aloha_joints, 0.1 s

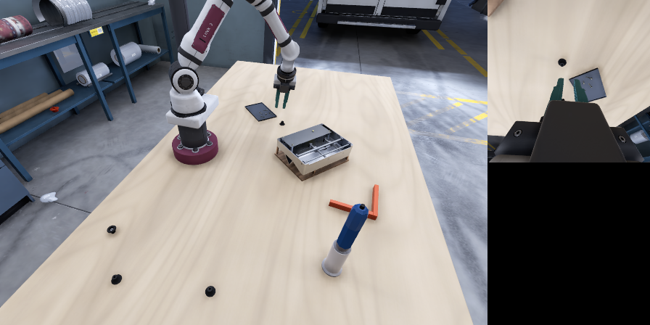R joints -37 29 114 16 41 84, 267 279 95, -9 25 -96, -98 -19 4, 20. Camera 400 -648 591, -23 71 -66, 95 30 0
[-0.647, 0.510, 1.996, 0.278, 0.711, 1.475, 0.25]

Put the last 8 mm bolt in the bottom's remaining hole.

[-0.846, 0.557, 1.928, 0.004, 0.731, 1.813, 0.25]
